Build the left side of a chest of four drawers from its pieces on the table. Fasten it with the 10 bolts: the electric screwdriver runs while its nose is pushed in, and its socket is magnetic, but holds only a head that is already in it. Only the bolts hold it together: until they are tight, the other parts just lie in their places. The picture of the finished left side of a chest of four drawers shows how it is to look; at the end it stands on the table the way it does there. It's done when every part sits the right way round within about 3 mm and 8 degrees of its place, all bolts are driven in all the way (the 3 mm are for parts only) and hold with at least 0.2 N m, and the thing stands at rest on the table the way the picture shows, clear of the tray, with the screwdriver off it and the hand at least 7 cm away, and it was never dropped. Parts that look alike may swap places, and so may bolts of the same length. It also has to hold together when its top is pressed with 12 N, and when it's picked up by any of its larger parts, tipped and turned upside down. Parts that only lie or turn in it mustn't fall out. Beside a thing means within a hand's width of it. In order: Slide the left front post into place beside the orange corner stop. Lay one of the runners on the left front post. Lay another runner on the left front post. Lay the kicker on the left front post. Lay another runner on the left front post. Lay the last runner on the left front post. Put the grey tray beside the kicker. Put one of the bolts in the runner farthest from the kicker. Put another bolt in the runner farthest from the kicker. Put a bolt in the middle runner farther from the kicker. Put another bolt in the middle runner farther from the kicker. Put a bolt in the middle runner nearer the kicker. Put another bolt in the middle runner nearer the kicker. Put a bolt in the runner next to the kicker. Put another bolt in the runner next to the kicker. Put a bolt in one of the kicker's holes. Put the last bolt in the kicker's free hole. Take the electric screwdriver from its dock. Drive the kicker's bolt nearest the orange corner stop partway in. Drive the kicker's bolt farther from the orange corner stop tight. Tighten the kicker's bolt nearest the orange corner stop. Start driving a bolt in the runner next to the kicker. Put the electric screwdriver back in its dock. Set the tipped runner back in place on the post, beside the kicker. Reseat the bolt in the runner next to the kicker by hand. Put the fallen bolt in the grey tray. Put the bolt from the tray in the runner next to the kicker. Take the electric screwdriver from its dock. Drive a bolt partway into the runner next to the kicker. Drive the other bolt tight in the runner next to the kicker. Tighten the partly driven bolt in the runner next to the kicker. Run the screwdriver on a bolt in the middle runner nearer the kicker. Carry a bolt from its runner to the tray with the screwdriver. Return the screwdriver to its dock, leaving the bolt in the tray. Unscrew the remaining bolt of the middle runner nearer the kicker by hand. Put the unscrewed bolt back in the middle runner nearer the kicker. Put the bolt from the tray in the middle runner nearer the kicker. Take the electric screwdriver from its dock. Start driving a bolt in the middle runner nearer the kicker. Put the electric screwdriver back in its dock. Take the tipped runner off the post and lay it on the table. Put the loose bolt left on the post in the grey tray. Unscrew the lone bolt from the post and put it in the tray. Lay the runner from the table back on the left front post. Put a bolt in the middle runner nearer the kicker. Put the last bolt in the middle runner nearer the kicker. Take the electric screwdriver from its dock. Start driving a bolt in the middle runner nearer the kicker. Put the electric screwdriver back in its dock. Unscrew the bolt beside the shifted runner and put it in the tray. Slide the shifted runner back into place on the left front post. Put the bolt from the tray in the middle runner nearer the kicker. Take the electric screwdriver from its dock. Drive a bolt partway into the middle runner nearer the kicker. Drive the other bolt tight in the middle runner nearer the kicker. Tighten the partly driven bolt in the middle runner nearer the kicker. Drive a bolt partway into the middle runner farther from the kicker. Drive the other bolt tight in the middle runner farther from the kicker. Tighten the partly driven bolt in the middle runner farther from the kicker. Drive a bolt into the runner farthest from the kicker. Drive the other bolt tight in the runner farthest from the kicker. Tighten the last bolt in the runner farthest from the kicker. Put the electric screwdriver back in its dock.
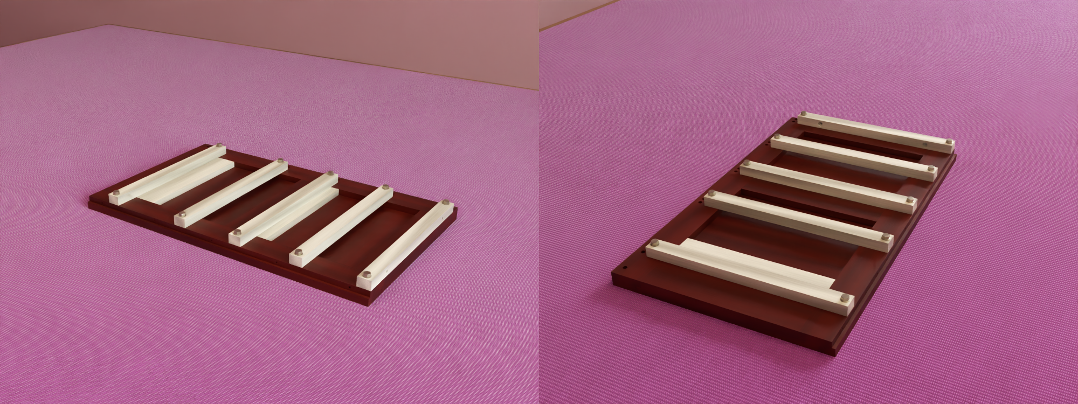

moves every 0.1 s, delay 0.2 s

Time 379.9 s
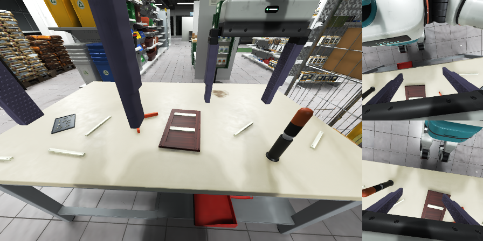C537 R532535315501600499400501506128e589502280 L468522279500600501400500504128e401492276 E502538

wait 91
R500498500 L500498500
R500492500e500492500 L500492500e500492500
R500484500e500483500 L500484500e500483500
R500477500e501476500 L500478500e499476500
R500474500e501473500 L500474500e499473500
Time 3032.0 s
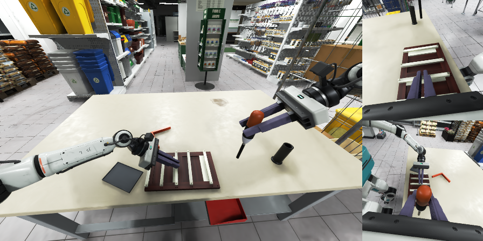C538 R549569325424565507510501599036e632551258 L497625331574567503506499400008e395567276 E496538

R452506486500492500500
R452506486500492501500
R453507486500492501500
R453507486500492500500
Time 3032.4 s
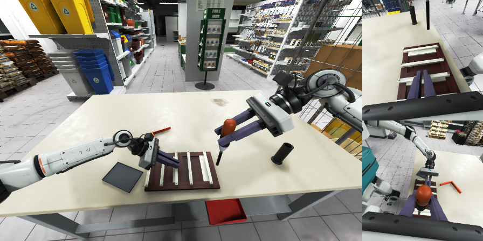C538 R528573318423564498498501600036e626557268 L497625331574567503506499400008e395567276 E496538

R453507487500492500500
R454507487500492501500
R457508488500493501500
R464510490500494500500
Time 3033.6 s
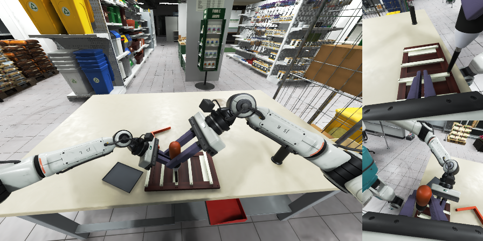C538 R490586307426564480475501597036e602569288 L497625331574567503506498400008e395567276 E496538

hold
hold
hold
hold
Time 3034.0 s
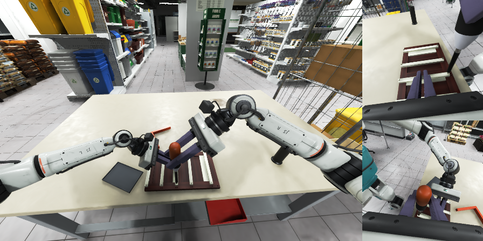C538 R490587307426564480475501597036e602569288 L497625331574567503506498400008e395567276 E496538

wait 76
R500500500
R500501500
R500501500499500500500
R500501500
R500501500
hold
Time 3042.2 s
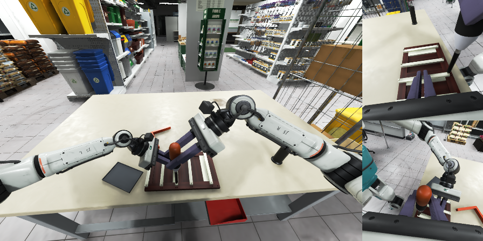C538 R490587307426564480476502597036e602569288 L497625331574567503506498400008e395567276 E496538

hold
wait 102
R500500501
hold
R500501500
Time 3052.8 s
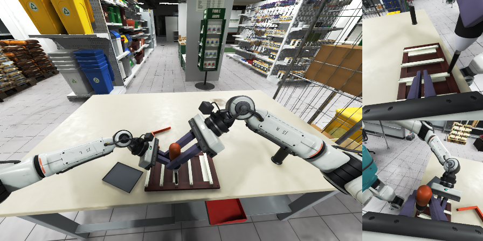C538 R490588307426564480476502597036e602570288 L497625331574567503506498400008e395567276 E496538

hold
R500500500
R500500500
R500501500
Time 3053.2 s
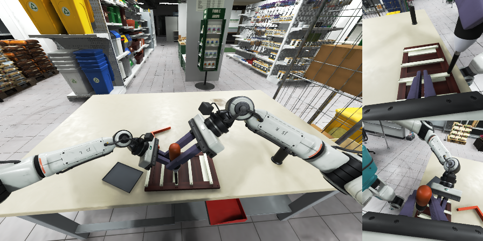C538 R490588307426564480475502597036e602570288 L497625331574567503506498400008e395567276 E496538

hold
hold
hold
hold
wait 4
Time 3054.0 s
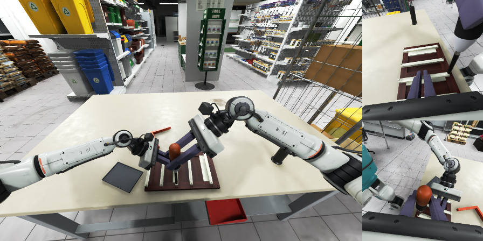C538 R490588307426564480476502597036e602570288 L497625331574567503506499400008e395567276 E496538

hold
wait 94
R499501500
R499500500
hold
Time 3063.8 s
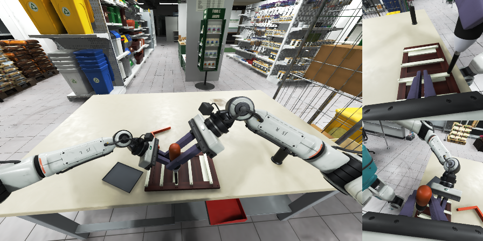C538 R490588307426564480476502597036e602570288 L497625331574567503506499400008e395567276 E496538

R500500500
hold
R501501500
hold
R501501501
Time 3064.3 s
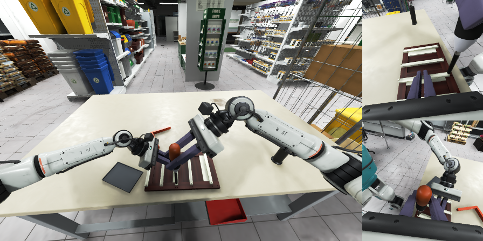C538 R490588307426564480476502597036e602570288 L497625331574567503506498400008e395567276 E496538

R500501501
hold
R499501501
hold
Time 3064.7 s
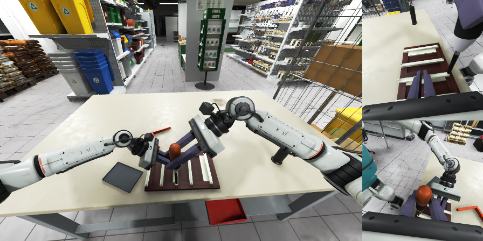C538 R490588308425563480476502597036e602570288 L497625331574567503506499400008e395567276 E496538

R498501500
R499501499
hold
R500501499
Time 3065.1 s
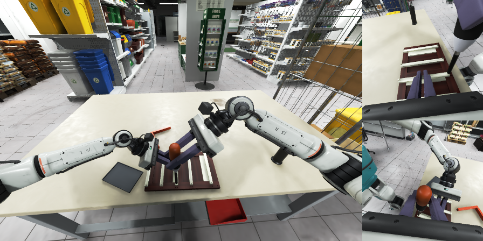C538 R490588308426564480476502597036e602570288 L497625331574567503506499400008e395567276 E496538

R501501499
R501501500
R501501501
hold
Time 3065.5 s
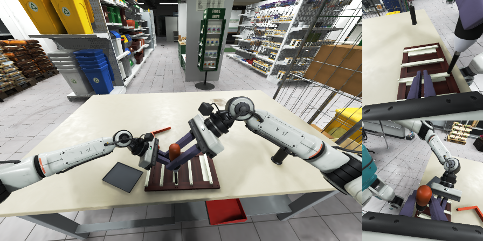C538 R490588307426564480476501597036e602570288 L497625331574567503506498400008e395567276 E496538

R500501502
hold
R499501500
hold
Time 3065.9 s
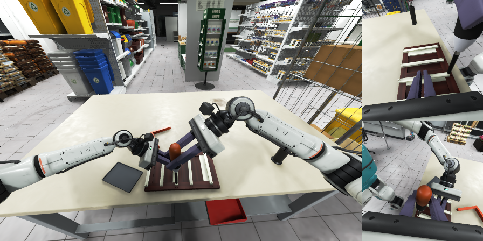C538 R490588308425563480475502597036e602570288 L497625331574567503506499400008e395567276 E496538

hold
hold
hold
hold
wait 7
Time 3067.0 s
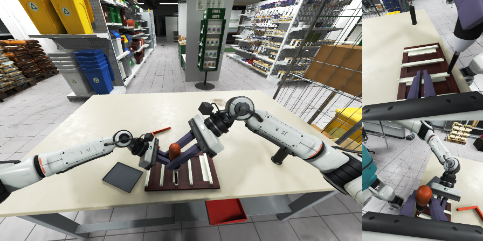C538 R490588308426564480476502597036e602570288 L497625331574567503506499400008e395567276 E496538

hold
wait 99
R500499500
hold
R499499500
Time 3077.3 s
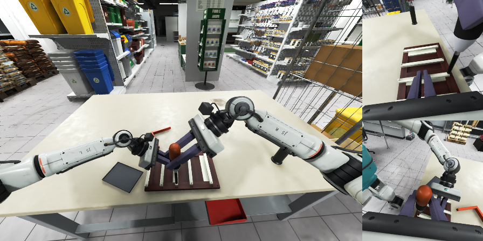C538 R490588308426564480476502597036e602570288 L497625331574567503506499400008e395567276 E496538

hold
hold
R500499500
R501499500
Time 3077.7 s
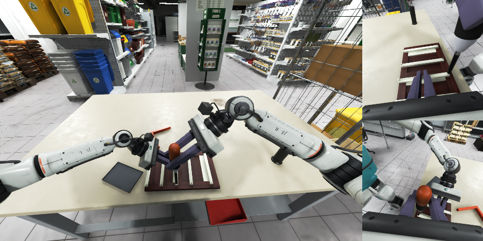C538 R490588307426564480475502597036e602570288 L497625331574567503506498400008e395567276 E496538

hold
hold
R500500501
hold
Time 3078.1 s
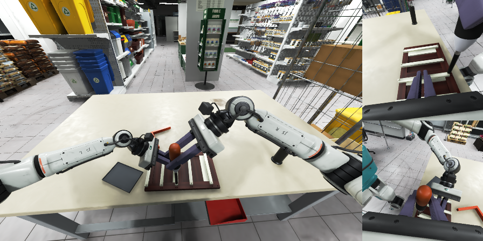C538 R490588307426564480475502597036e602570288 L497625331574567503506498400008e395567276 E496538

R500500501
R499500501
hold
R499500499
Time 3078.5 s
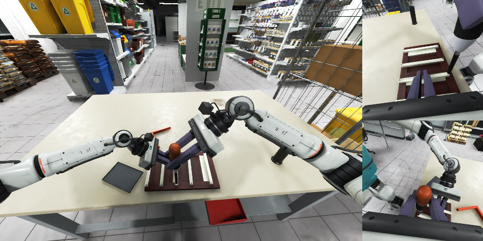C538 R490588308426564480476502597036e602570288 L497625331574567503506498400008e395567276 E496538

hold
R500499499
R501499499
R502499499
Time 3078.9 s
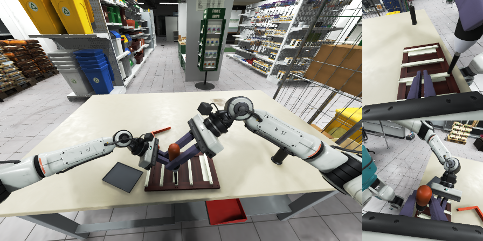C538 R489588307426564480475502597036e602570288 L497625331574567503506498400008e395567276 E496538

R502499500
R502499501
R501500502
R500500502
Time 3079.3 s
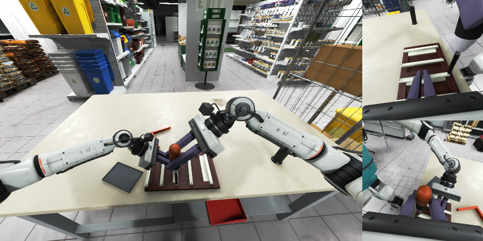C538 R490588307426564480476502597036e602570287 L497625331574567503506498400008e395567276 E496538

R499499502
R498499501
R498499499
hold
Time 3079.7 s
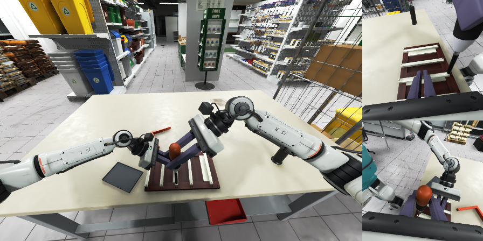C538 R490588308426564480476502597036e602570288 L497625331574567503506498400008e395567276 E496538

R500499499
R501499499
hold
R501500500
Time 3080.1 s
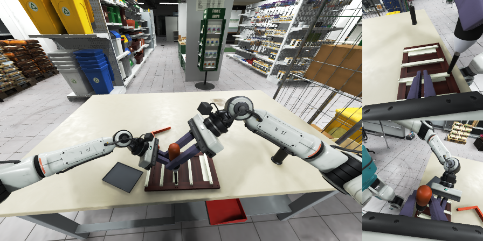C538 R490588307426564480476502597036e602570288 L497625331574567503506498400008e395567276 E496538

hold
hold
hold
R500500500
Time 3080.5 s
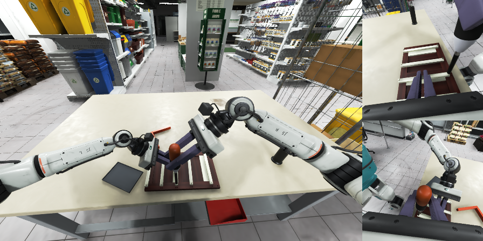C538 R490589307426564480476502597036e602570288 L497625331574567503506498400008e395567276 E496538

hold
hold
R500499500
hold
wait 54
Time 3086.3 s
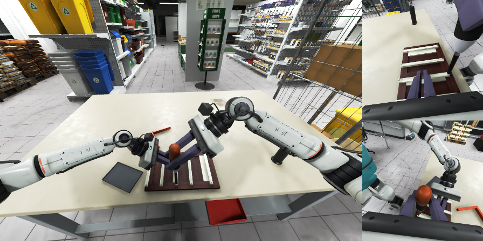C538 R490589307426564480476502597036e602570288 L497625331574567503506498400008e395567276 E496538

hold
hold
hold
hold
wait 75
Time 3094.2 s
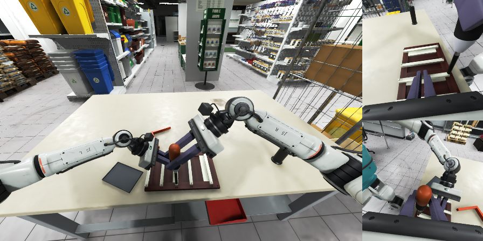C538 R490589307426564480476502597036e602570288 L497625331574567503506498400008e395567276 E496538

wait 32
R500500500 L500502499
hold
hold
L499501500
hold
hold
hold
hold
hold
L500501499
Le500496501
hold
hold
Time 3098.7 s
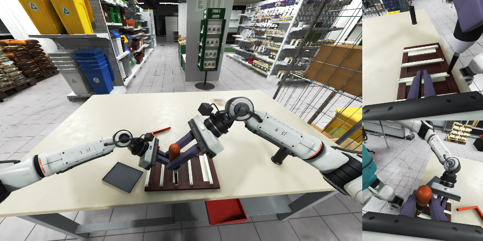C538 R490589307426564480475502597036e602570288 L497625330574568503506498400008e395567276 E496538

hold
hold
hold
hold
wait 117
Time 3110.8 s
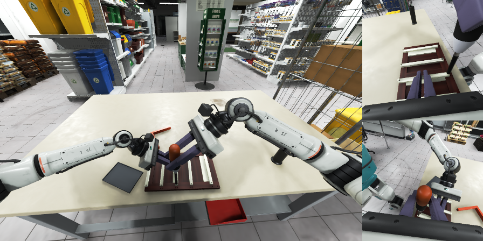C538 R490589307426564480476502597036e602570287 L497625330574568503506498400008e395567276 E496538

R501500499
hold
hold
hold
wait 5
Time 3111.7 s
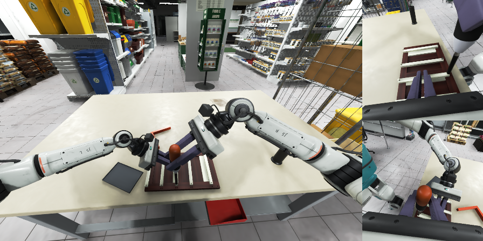C538 R490589307426564480475502597036e602570287 L497625330574568503506498400008e395567276 E496538

hold
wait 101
R500500500
R500501500
R500502500
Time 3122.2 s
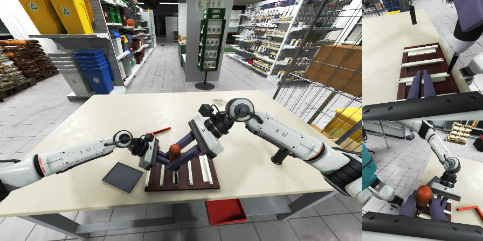C538 R490589307426564480476502597036e602570287 L497625330574568503506498400008e395567276 E496538

hold
R500503500
R501504500
hold
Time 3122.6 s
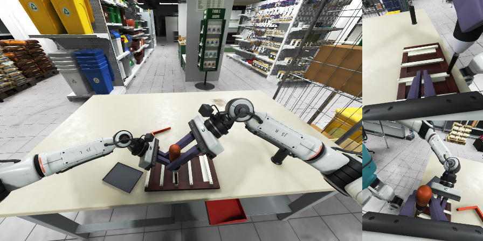C538 R490589307425564480475501597036e602570287 L497625330574568503506498400008e395567276 E496538

R501504500
hold
R501504500
R501505500
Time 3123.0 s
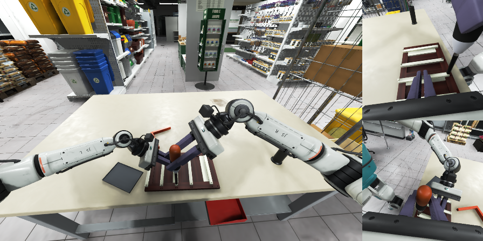C538 R490590307425563480475501597036e602571287 L497625330574568503506498400008e395567276 E496538

hold
R500504500
hold
hold
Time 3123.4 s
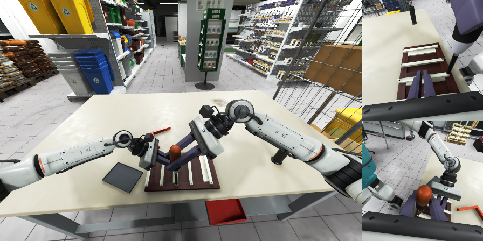C538 R490590308425563480475501597036e602571287 L497625330574568503506498400008e395567276 E496538

hold
hold
hold
hold
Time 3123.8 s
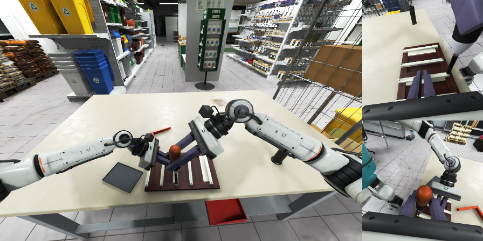C538 R490590308425563480475502597036e602571287 L497625330574568503506498400008e395567276 E496538

R500504500
hold
hold
R501504500
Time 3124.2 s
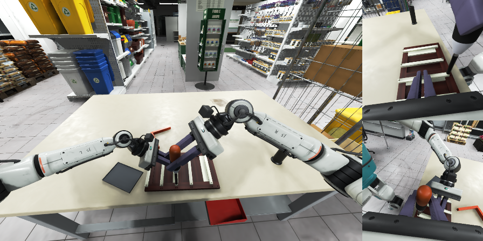C538 R490590308425564480475502597036e602571287 L497625330574568503506498400008e394567276 E496538

hold
hold
R500504500
hold
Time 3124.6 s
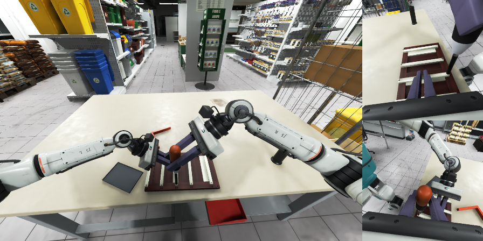C538 R490590308425563480475502597036e602571287 L497625330574568503506498400008e394567276 E496538

hold
R501504500
hold
hold
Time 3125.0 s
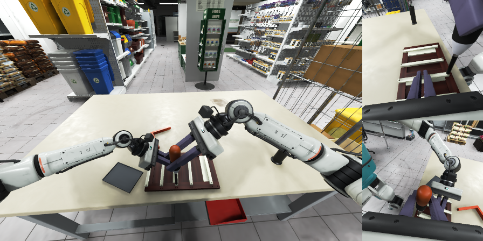C538 R490591308425564480475502597036e602571287 L497625330574568503506498400008e394567276 E496538

hold
hold
hold
hold
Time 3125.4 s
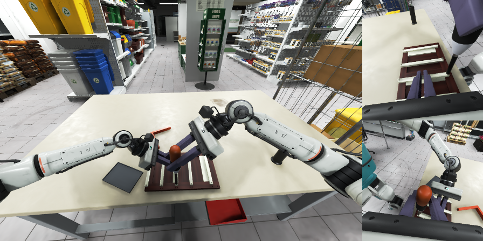C538 R490591308425563480475502597036e602571287 L497625330574568503506498400008e394567276 E496538

hold
hold
hold
hold
